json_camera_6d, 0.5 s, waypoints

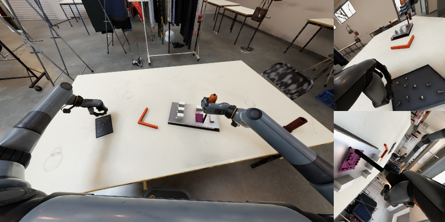R 204 -64 607, -22 -68 70, -97 22 -9, 0, tips 38 57 106, 24 36 71, 6 35 70, -12 32 65. L -410 23 715, 16 71 69, -84 47 -28, 0, tips 17 -39 107, 24 -51 109, 6 -44 66, -13 -41 59. Base. Camera 601, 0 -64 -77
{"right": {"position": [0.204, -0.064, 0.607], "rotation": [0.087, 0.697, 0.712, -0.972, 0.217, -0.093], "gripper": 0.000, "thumb": [0.038, 0.057, 0.106], "index": [0.024, 0.036, 0.071], "middle": [0.006, 0.035, 0.070], "ring": [-0.012, 0.032, 0.065]}, "left": {"position": [-0.410, 0.023, 0.715], "rotation": [0.521, 0.533, -0.667, -0.838, 0.468, -0.281], "gripper": 0.000, "thumb": [0.017, -0.039, 0.107], "index": [0.024, -0.051, 0.109], "middle": [0.006, -0.044, 0.066], "ring": [-0.013, -0.041, 0.059]}, "base": [0.000, 0.000, 0.000]}

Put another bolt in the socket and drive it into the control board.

{"right": {"position": [0.204, -0.063, 0.608], "rotation": [0.087, 0.695, 0.714, -0.972, 0.217, -0.092], "gripper": 0.000, "thumb": [0.037, 0.060, 0.104], "index": [0.025, 0.046, 0.056], "middle": [0.007, 0.045, 0.058], "ring": [-0.013, 0.043, 0.053]}, "left": {"position": [-0.410, 0.022, 0.713], "rotation": [0.521, 0.532, -0.668, -0.838, 0.467, -0.281], "gripper": 0.000, "thumb": [0.018, -0.041, 0.106], "index": [0.024, -0.048, 0.107], "middle": [0.006, -0.044, 0.066], "ring": [-0.013, -0.041, 0.059]}, "base": [0.000, 0.000, 0.000]}
